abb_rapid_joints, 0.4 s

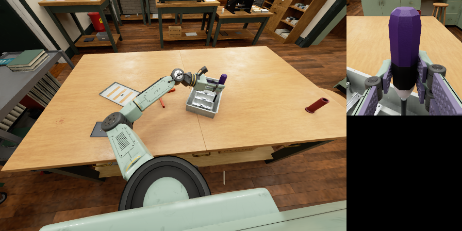R joints -39 69 81 101 -126 -45 -124, 700 -333 904, -10 -96 -25, -100 10 1, 30. Torso joints 607. Base. Head -8 54. Camera 228 -10 1327, 58 -8 -81, -14 -99 0
MoveAbsJ [-39.3,69.5,81.4,101.3,-126.4,-45.5,-124.3], vmax, fine, tool0;
g_MoveTo 30.1;
Set_torso [606.7];
Set_base [0.0,0.0,0.0];
Set_head [-7.9,53.9];

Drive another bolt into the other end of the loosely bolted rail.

MoveAbsJ [-39.6,68.6,81.7,101.3,-126.0,-45.4,-123.4], vmax, fine, tool0;
g_MoveTo 0.0;
Set_base [0.1,0.2,0.0];
